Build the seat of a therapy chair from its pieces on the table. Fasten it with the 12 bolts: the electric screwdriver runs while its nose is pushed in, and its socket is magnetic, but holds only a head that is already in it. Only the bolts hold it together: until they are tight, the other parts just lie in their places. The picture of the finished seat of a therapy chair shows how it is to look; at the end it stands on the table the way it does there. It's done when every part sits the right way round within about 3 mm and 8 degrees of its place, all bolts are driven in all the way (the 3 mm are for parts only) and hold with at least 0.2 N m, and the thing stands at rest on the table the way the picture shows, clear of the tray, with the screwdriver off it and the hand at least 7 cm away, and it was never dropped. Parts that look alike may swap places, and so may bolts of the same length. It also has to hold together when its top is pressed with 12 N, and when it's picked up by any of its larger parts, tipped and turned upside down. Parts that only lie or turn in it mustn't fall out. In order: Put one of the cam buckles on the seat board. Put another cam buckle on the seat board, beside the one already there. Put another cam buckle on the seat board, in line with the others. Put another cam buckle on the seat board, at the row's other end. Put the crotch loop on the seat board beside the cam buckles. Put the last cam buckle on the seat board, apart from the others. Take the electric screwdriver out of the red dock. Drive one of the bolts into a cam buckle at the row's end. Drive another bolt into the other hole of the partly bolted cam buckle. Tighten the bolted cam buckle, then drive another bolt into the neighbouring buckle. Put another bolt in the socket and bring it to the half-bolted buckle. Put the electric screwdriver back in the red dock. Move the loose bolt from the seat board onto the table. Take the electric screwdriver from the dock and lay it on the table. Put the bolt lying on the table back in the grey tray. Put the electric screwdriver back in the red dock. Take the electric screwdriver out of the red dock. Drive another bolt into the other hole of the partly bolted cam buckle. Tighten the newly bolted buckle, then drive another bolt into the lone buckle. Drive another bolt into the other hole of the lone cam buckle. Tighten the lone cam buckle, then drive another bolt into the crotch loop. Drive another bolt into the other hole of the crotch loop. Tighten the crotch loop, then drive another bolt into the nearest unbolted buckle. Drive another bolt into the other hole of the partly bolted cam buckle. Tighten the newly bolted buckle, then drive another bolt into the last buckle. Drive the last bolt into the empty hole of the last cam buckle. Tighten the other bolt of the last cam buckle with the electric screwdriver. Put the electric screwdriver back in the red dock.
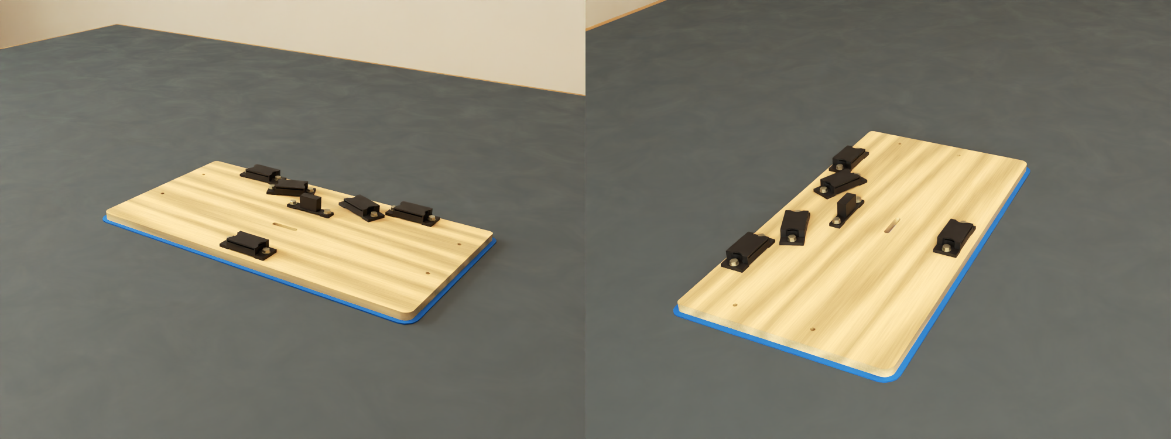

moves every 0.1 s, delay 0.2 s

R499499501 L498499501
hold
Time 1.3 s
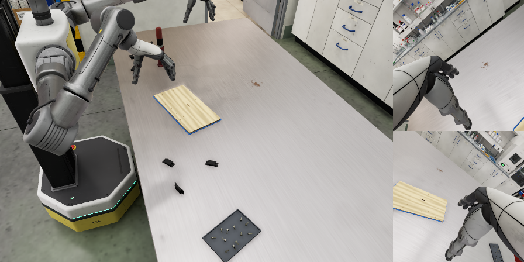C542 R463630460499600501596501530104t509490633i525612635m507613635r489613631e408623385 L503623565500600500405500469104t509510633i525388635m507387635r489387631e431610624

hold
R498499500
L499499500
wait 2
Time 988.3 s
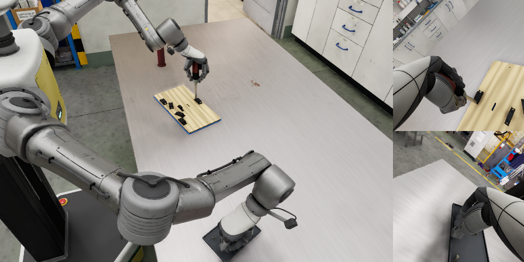C542 R528698345502600497407501464000t519544622i520556623m507548570r489546562e478615324 L500668518497600500400497495019t515469633i526436635m506433634r489454560e410588571

Lt491472490
Lt491472489
L498502501t491472489
L498500501t491472489
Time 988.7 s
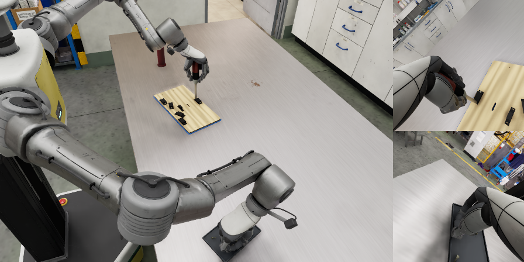C542 R528698345502600497407501464000t519544622i520556623m507548570r489546562e478615324 L500668518497600500400497495019t515469633i526436635m506433634r489454560e410588571

L498499501t491472490
L498499501t491472490
Lt491472490
L499500500t491472489
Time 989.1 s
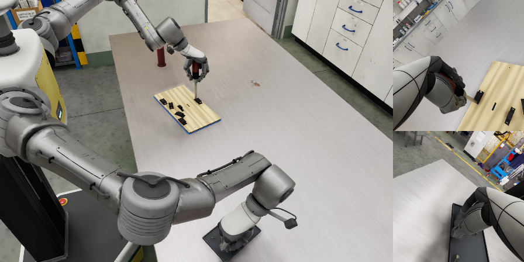C542 R528698345502600497407501464000t519544622i520556623m507548570r489546562e477615324 L499667518497600500400497495019t515469633i526436635m506432634r489454560e409588571

Lt491472489
Lt490472489
Lt490472490
Lt490473490
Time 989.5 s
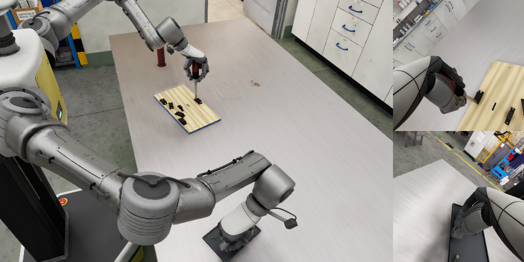C542 R528698345502600497407501464000t519544622i520556623m507548570r489546562e477615324 L499667518497600500400497495019t515469633i526436635m506433634r489454560e409588571

Lt490473490
Lt490472489
Lt490472489
Lt490472490
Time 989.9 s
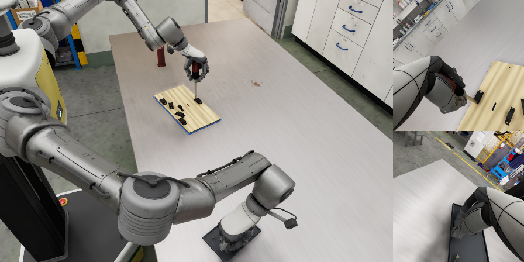C542 R528698345502600497407501464000t519544622i520556623m507548570r489546562e477615324 L499667518497600500400497495019t515469633i526436635m506433634r489454560e409588571

Lt490473490
Lt490473490
Lt490473490
Rt500504499 Lt490472490
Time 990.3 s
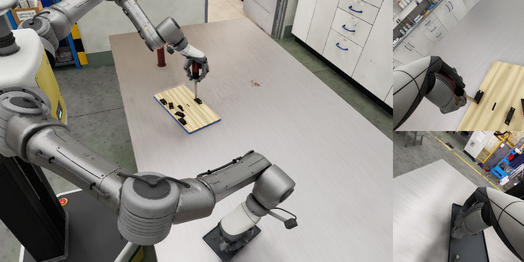C542 R528698345502600497407501464000t519544622i520556623m507548570r489546562e477615324 L499667518497600500400497495019t515469633i526436635m506433634r489454560e409588571

Rt500504499 Lt490472490
Rt500504499 Lt490473490
Rt500504499 Lt490472489
Rt500504499 Lt490472489
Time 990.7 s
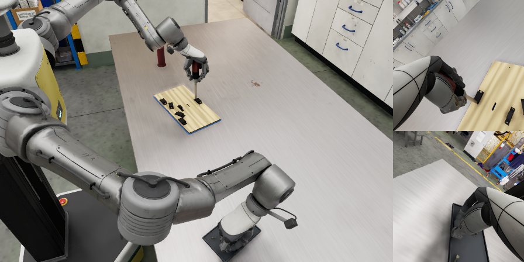C542 R528698345502600497407501464000t519544622i520556623m507548570r489546562e477615324 L499667518497600500400497495019t515469633i526436635m506433634r489454560e409588571

Rt500504499 Lt490472490
Rt500504499 Lt490473490
Rt500503499 Lt490473490
L499499500t490473490
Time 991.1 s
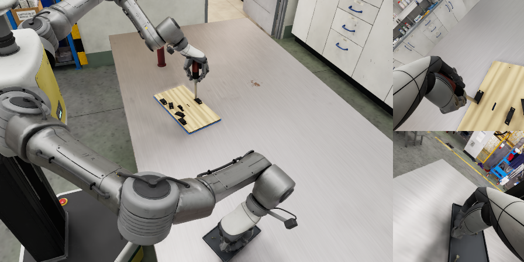C542 R528698345502600497407501464000t519545622i520556623m507548570r489546562e477615324 L499667518497600500400497495019t515469633i526436635m506433634r489454560e409588571

Lt494482494i499506498m500509496
Rt500504499 Lt498496499i500501500m500502499
Rt500504499 Lt500501500i500499500m500499500
Rt500504499
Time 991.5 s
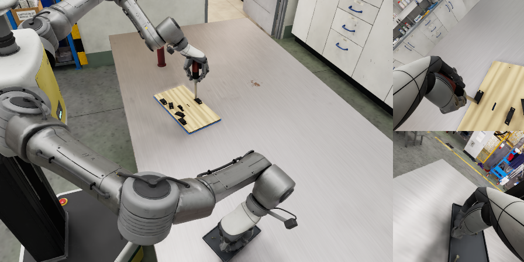C542 R528698345502600497407501464000t519544622i520556623m507548570r489546562e477615324 L499667518497600500400497495020t515470633i527436635m506432634r489454560e409588571

Rt500504499 Li500499500
Rt500504499 Lt500501500i500499500m500499500
Rt500503499 Lt500502500i500497500m500498500
Rt500503499 Lm500497500
